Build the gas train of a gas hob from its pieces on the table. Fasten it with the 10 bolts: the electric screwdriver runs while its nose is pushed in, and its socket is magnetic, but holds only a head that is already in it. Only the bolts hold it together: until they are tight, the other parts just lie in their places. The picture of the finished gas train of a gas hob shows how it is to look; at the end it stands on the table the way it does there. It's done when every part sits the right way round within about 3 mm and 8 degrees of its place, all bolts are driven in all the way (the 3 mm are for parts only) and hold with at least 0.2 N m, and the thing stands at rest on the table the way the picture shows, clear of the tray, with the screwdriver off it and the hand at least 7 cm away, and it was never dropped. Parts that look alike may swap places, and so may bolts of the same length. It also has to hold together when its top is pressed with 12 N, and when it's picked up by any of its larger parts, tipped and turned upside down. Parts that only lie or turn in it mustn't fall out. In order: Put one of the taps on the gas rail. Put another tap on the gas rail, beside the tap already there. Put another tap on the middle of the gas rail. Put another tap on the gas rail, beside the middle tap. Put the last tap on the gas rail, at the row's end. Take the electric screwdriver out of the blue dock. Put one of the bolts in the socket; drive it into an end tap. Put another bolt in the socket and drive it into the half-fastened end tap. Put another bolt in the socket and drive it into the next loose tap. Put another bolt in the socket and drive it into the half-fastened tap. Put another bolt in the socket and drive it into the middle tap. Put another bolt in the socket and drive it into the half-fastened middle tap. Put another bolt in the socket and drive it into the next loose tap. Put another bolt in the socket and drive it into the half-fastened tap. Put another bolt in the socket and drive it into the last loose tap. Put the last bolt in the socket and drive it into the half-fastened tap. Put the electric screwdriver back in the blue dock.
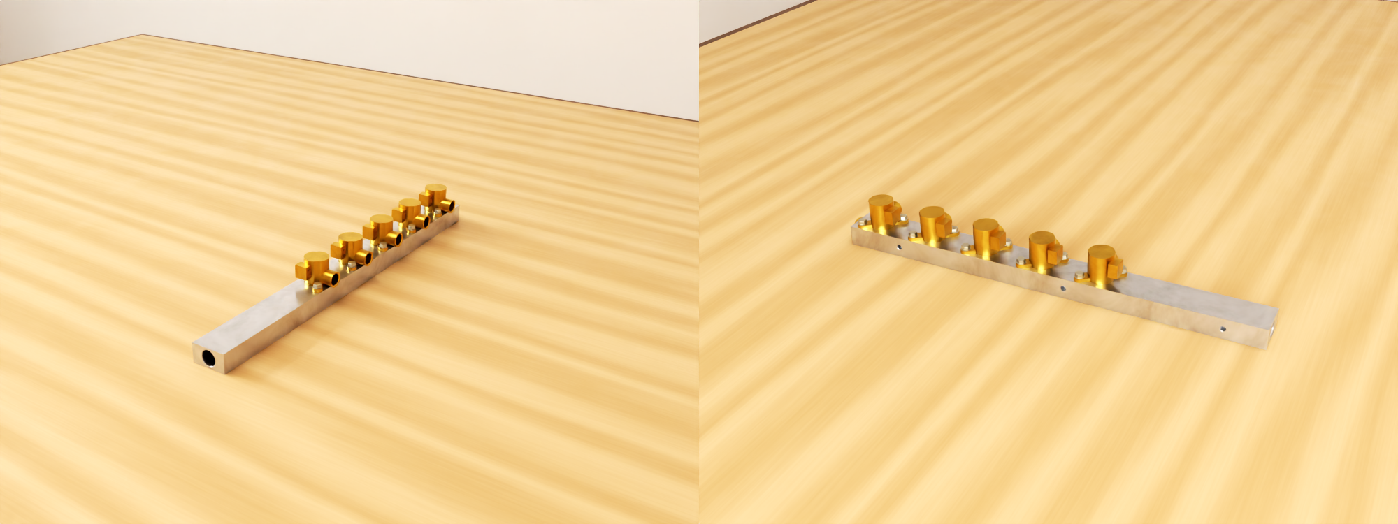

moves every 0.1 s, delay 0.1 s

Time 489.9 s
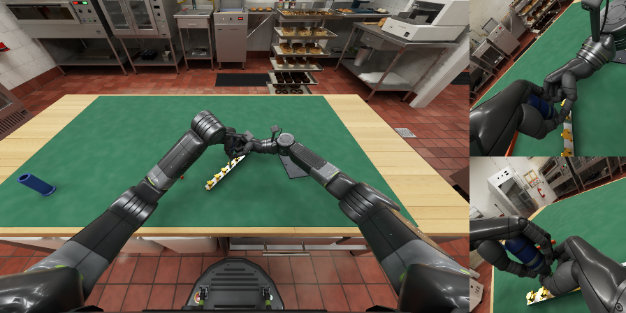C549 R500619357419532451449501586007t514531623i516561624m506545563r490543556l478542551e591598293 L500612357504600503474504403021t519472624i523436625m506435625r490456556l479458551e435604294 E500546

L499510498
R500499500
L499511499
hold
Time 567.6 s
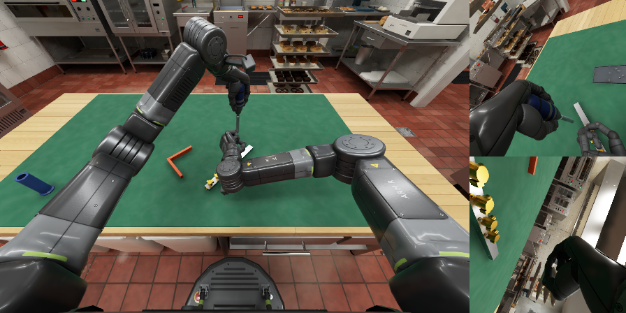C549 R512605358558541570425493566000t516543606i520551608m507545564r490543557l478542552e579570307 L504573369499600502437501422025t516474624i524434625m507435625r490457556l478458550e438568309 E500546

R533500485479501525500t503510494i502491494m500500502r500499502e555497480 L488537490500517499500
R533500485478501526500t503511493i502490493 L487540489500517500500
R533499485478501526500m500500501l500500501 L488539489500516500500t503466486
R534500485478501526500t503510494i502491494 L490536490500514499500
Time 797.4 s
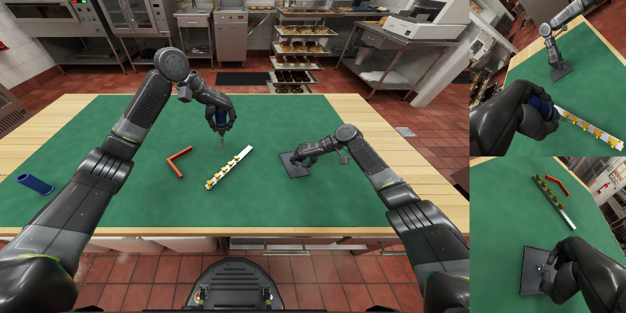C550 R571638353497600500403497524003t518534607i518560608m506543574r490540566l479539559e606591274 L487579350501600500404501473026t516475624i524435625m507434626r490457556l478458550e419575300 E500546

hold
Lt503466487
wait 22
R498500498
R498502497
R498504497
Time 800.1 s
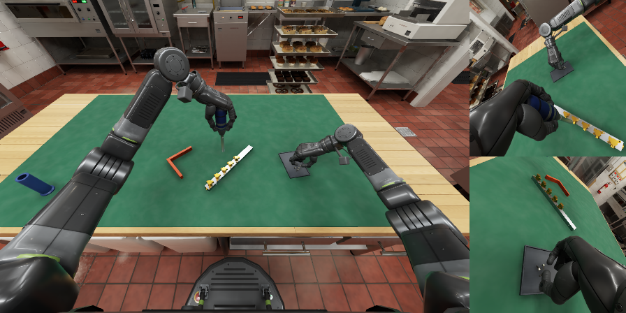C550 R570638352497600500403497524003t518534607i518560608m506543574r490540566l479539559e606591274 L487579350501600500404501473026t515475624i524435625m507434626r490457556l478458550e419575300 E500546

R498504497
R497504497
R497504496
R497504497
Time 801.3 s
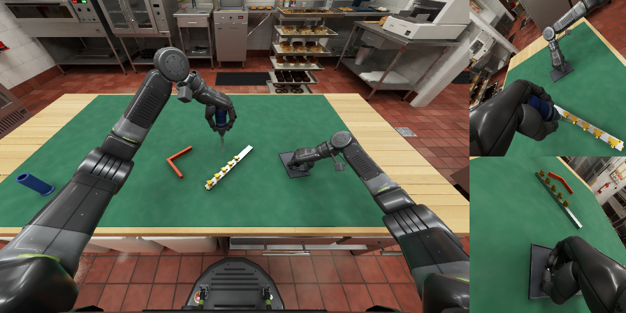C550 R569644351497600501403497524003t518534606i518560608m506543574r490540566l479539559e605593272 L487579350501600500404501473026t515475624i524435625m507434626r490457556l478458550e419575300 E500546

hold
Rt499499500
hold
hold
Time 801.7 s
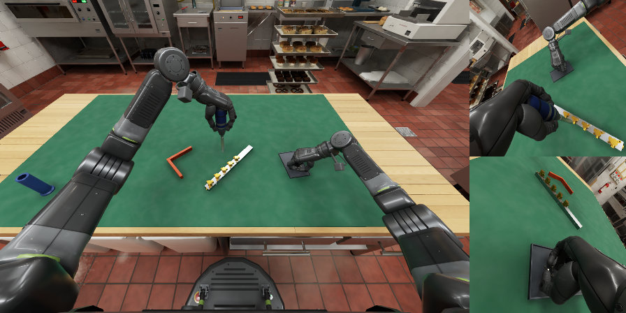C550 R569644351497600500403497524004t517533606i518561608m506543574r490540566l479539559e605593272 L487579350501600500404501473026t515475624i524435625m507434626r490457556l478458550e419575300 E500546

hold
R499499499
R499501499
R499502499
R500503499t501500500
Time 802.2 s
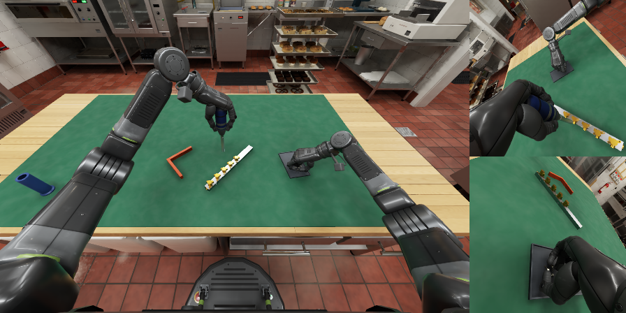C550 R569644351497600501403497524004t517533606i518560608m506543574r490540566l479539559e605594272 L487579350501600500404501473026t515475624i524435625m507434626r490457556l478458550e419575300 E500546

hold
R499501499t501502499i500498499m500500499r500500499 Lt504466487
Rt501504499i501495499m500500497r500500497l500500498
Rt501506498i501494498l501500497
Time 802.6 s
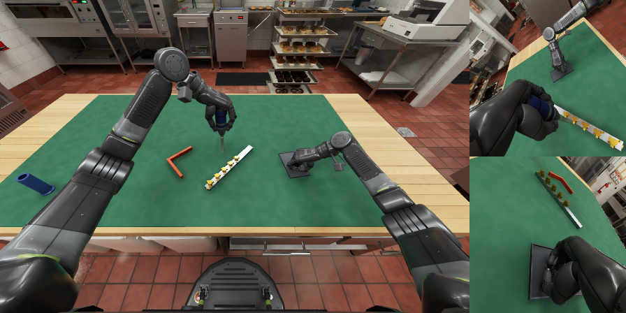C550 R569644351497600500403497524002t518534605i519559607m506543574r490540566l479539559e605594273 L487579351501600500404501473026t516475624i524435625m507434626r490457556l478458550e419575300 E500546

Rm500500497r500500497
R500500498t500504499i500497499m500500497r500500497l501501497 Lt503466487
R500500498t500502500m500500497r500500497
R500500499t500502500i500498500m500500497r500500497l500500498
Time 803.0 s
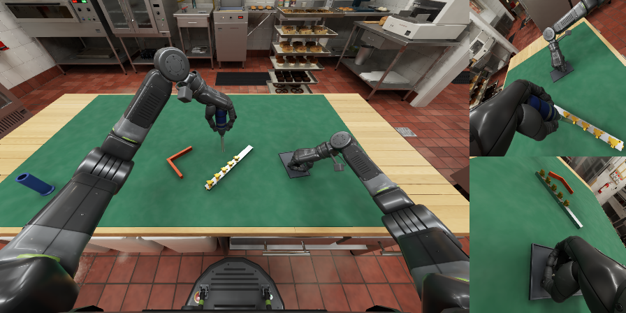C550 R569645351497600500403497524000t518540603i519554605m506543570r490540562l479540556e605594272 L487579350501600500404501473026t516475624i524435625m507434626r490457556l478458550e419575300 E500546

Rt500502500m500500497r500500497l500500498
R500501499i500497500m500500497l500500498
Rt500503500m500500497r500501497l500501498
R500501499t500503499m500500497l500501498
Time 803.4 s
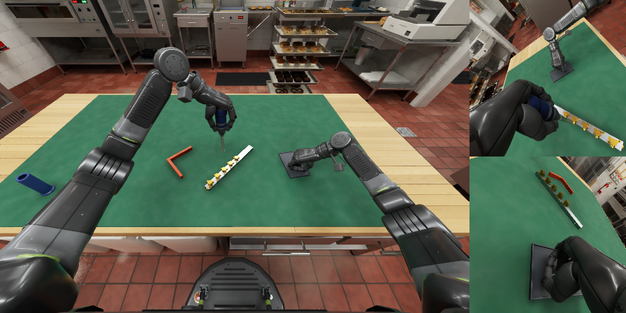C550 R569645351497600501403497524000t518540604i519554606m506543565r490540558l479540553e605594272 L487579350501600500404501473026t516475624i524435625m507434626r490457556l478458550e419575300 E500546

Ri501497499m500501498
R500501499t500504499i501496499r500501499l500501499
Rm500501499
Rr500502499
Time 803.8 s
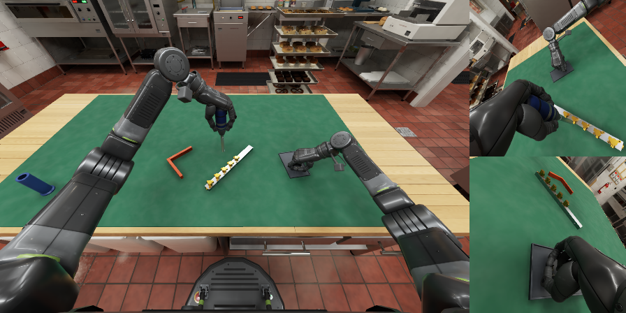C550 R569644351497600501403497524000t518541605i520554606m506544563r490541557l478541551e605594272 L487579351501600500404501473026t516475624i524435625m507434626r490457556l478458550e419575300 E500546

Rt500504498
hold
Rr499501500
Re487514499
R500501499t500503499i500497499
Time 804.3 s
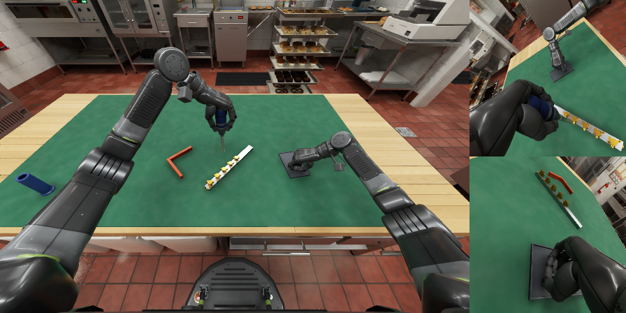C550 R569644351497600501403497524000t518541605i520554606m506545563r490543556l478542551e604595272 L487579350501600500404501473026t516475624i524435625m507434626r490457556l478458550e419575300 E500546

R499499499t500501500i500499500
R499496499m500500501r500499501l500500501
R499489499m500500502
R499482499i500498499r500499502l501499502
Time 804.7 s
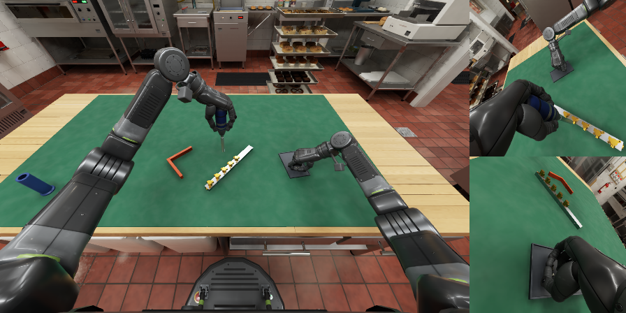C550 R569644351497600500403497524000t518540605i519554607m506545563r490543557l478542552e602597272 L487579351501600500404501473026t516475624i524435625m507434626r490457556l478458550e419575300 E500546

R499477499m500500502 Lm499517493
R499478499t500502499
R499481499
R499487499
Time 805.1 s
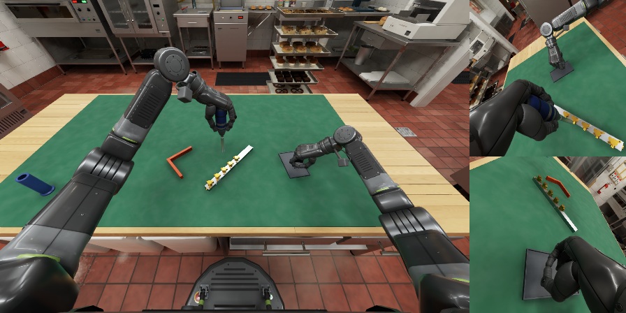C550 R569636351497600500403497524000t518540605i519554607m506545565r490542558l479541553e604595272 L487579350501600500404501473026t516475624i524435625m507434626r490457556l478458550e419575300 E500546

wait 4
R499498499
hold
hold
hold
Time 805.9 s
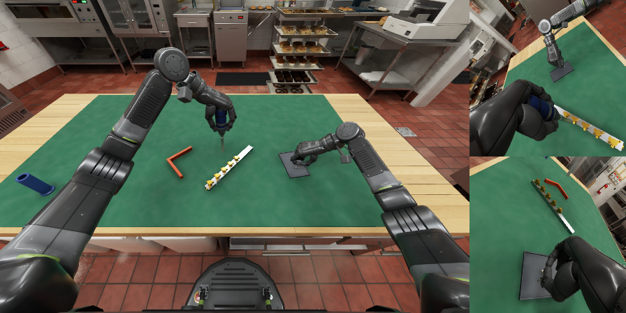C550 R569634351497600500403497524000t518540605i519554607m506545565r490542558l479541553e604594273 L487579350501600500404501473026t516475624i524435625m507434626r490457556l478458550e419575300 E500546

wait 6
R496497500502501499500
R493495500504501498500
R488493501506501497500
R485492501508502495500
R480491503511503494500
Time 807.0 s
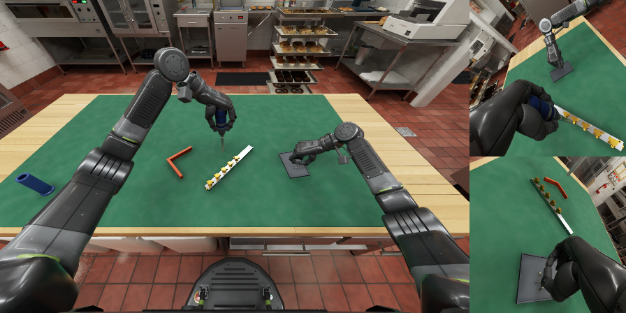C550 R566632352500600506403499525000t518540605i519554607m506545565r490542558l479541553e605595271 L487579350501600500404501473026t516475624i524435625m507434626r490457556l478458550e419575300 E500546

R477489503514504493500
R472487505516505492500
R469486505518505490500
R465484505520505489500
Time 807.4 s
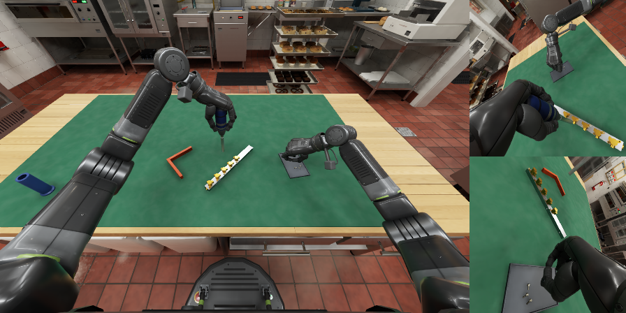C550 R559629354510597522405503530000t518540605i519554607m506545565r490542558l479541553e605597269 L487579350501600500404501473026t516475624i524435625m507434626r490457556l478458550e419575300 E500546

R464484505521505489500 L499498500
R462484505521506489500 L502496502500498500500
R462484505521506489500 L505492506500496500500
R462485504521506489500 L510487512500492500500
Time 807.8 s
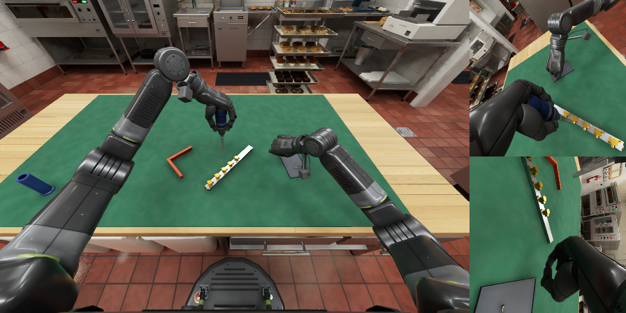C550 R545622357526584547408507539000t518541605i519554607m506545565r490542558l479541553e600601269 L487579351501600500404501472026t516475624i524435625m507434626r490457556l478458550e420575300 E500546

R463486504521506489500 L514483518500489500500
R463487504521506489500 L518479523501487500500
R462487504521506488500 L520477526501485499500
R461486504521506488500 L521476527501484499500
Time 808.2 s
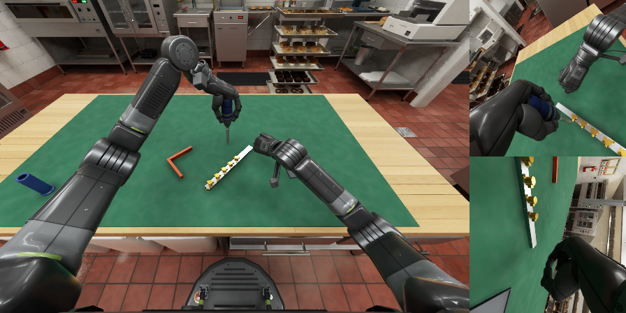C550 R529615361544560567414507550000t518541605i519554607m506545565r490542558l479541553e584609273 L494573359501600500410501457026t516475624i524435625m507434626r490457556l478458550e428566305 E500546

R461486504521506488500 L522476526500484500500
R464487503521505489500 L522476526501484500500t502466487
R467488503520505489500 L521477523501485500500
R471489505518505491500 L521481515501487499500
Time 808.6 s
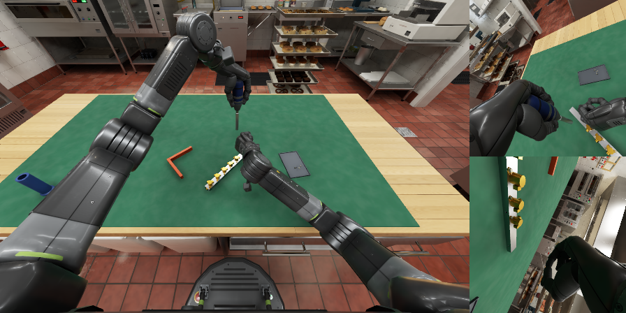C550 R514609363557532576419505558000t518541605i519554607m506545565r490542558l479541553e569613274 L502564370502600500421501438026t515475624i524435625m507434626r490457556l478458550e440555308 E500546

R476489507516504492500 L521485505501490500500t503466487
R481490507513503493500 L520492493501494500500
R486490506510502494500 L519496484501497500500
R490492505507502496500 L517500479
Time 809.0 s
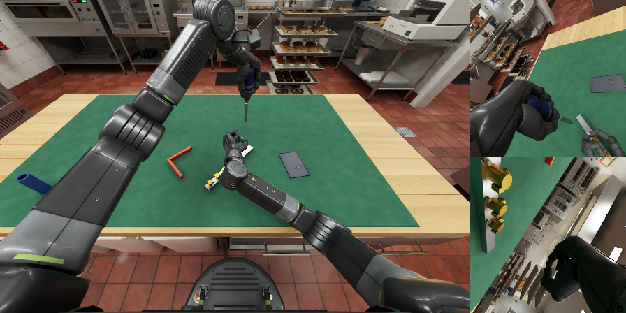C550 R506605365563511577422501563000t518541605i519554607m506545565r490542558l479541553e561613276 L510560373502600501429502430025t515475624i524435625m507434626r490457556l478458550e445552308 E500546

R495495505505501497500 L514501480
R499498504 L510500485
R502498503 L506500490
R502498502501500500500 L503498494
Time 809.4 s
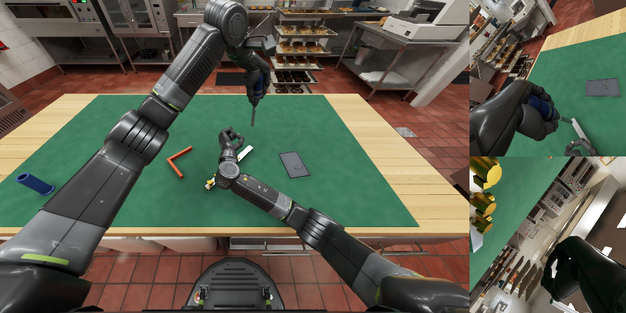C550 R503603368564503576424500565000t518541605i519554607m506545565r490542558l479541553e558612278 L516561365502600501430502429025t515475624i524435625m507434626r490457556l478458550e446555308 E500546

Ri500497499 L501498497
R500499499
hold
hold
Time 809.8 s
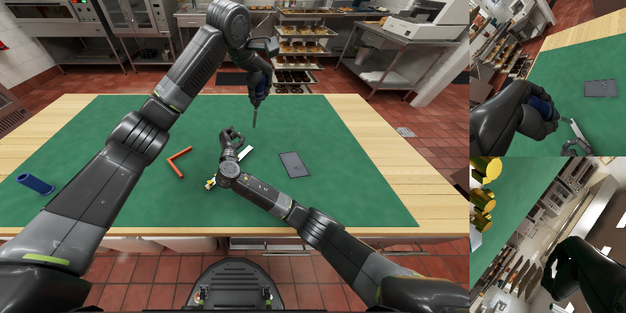C550 R504603368565502576424499565000t518541605i519553607m506545565r490542558l479541553e558612278 L516561364502600501430502429025t515475624i524435625m507434626r490457556l478458550e446555308 E500546

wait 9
Lt504466487m499517492
hold
hold
Lt503466487
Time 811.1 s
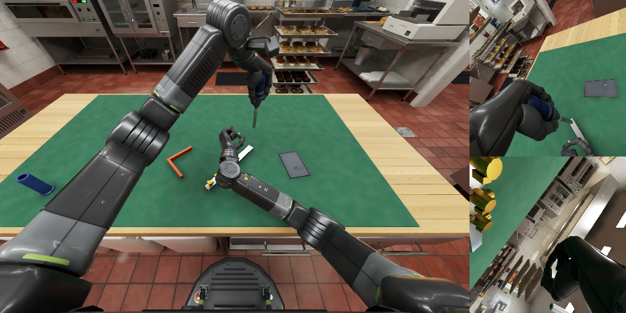C550 R504603368565502576424499565000t518540605i519553607m506545565r490542558l479541553e558612278 L516561364502600501430502429025t516475624i524435625m507434626r490457556l478458550e446555308 E500546

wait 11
L498498499500499500500
L495499500500498500500
L490500500500496500500
L485501501500495500500
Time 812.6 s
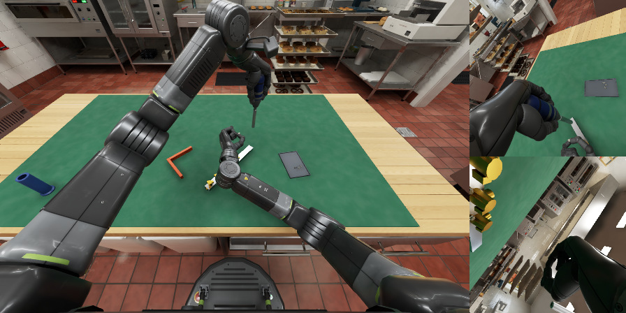C550 R504603368565502576424499565000t518540605i519553607m506545565r490542558l479541553e558612278 L514561365502600501431502427025t516475624i524435625m507434626r490457556l478458550e445556308 E500546

L481502501500493500500
L478503502500492500500
L479503502500492500500
L481503502500494500500
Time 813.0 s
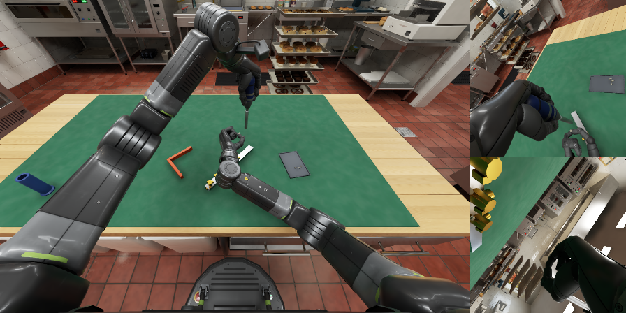C550 R504603368564502576424499565000t518540605i519553607m506545565r490542558l479541553e558612278 L506563366502600501439502421025t516475624i524435625m507434626r490457556l478458550e439559307 E500546

L487502501500496500500
L493501500500497500500
L497500500
hold
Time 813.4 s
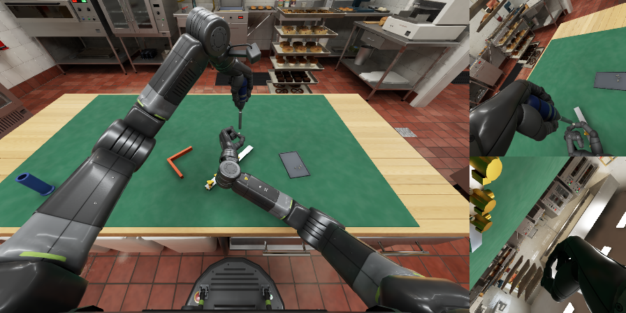C549 R508605372564502577423499564000t518540605i519553607m506545565r490542558l479541553e562614282 L506566370502600501443502418025t516475624i524435625m507434626r490457556l478458550e441562310 E500546

hold
hold
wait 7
Rt500501500
hold
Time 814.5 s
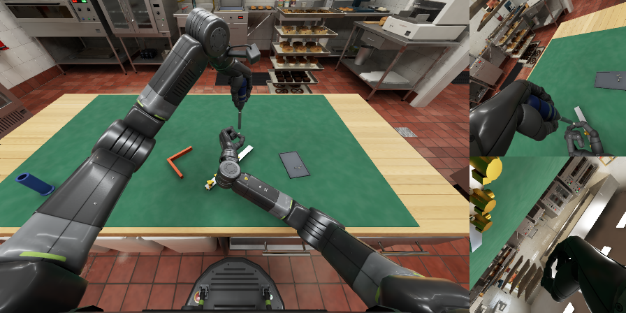C550 R504603368565502576424499565000t518540606i519553607m506545565r490542558l479541553e558612278 L502564367502600501443502418025t516475624i524435625m507434626r490457556l478458550e437560307 E500546

hold
Rt500502499
hold
hold
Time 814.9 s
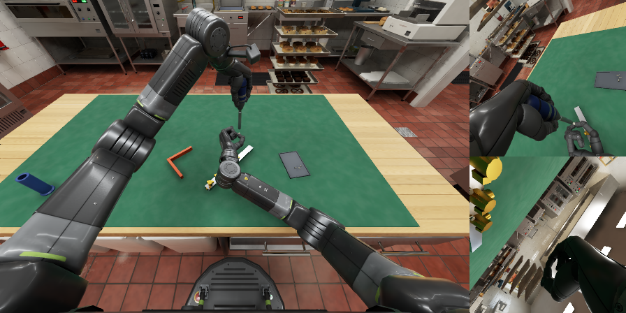C550 R504603368565502576424499565000t518540606i519553607m506545565r490542558l479541553e558612278 L503564367502600501443502418025t516475624i524435625m507434626r490457556l478458550e437560307 E500546

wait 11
R500497499
R500494498
R500491498
R500489498
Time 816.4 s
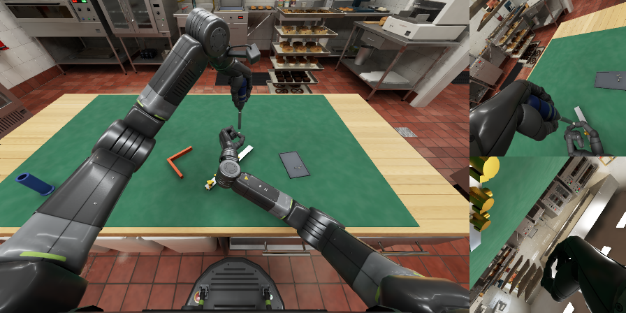C550 R504601368565502576424499565000t518540606i519553607m506545565r490542558l479541553e558612278 L502564367502600501443502418025t516475624i524435625m507434626r490457556l478458550e437560307 E500546

R500489499
R500490499
R501492499
hold
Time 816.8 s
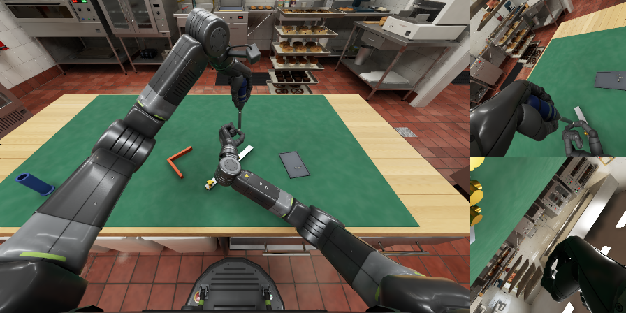C550 R504598368565502576424499565000t518540606i519553607m506545565r490542558l479541553e558611279 L502564367502600501443502418025t516475624i524435625m507434626r490457556l478458550e437560307 E500546

R500496499
hold
R500497499 Lm499517493
R502498500
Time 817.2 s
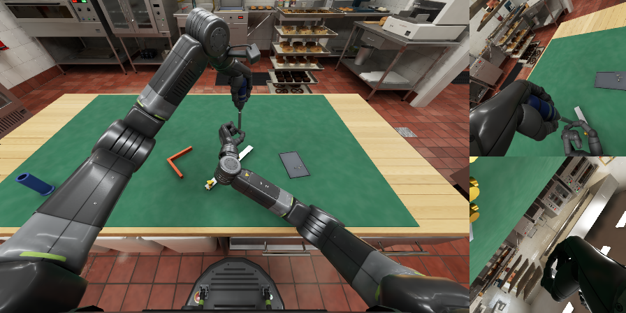C550 R504597368565502576424499565000t518540606i519553607m506545565r490542558l479541553e558611279 L502564367502600501443502418025t516475624i524435625m507434626r490457556l478458550e437560307 E500546

R502498501
hold
R501498499
R500497499
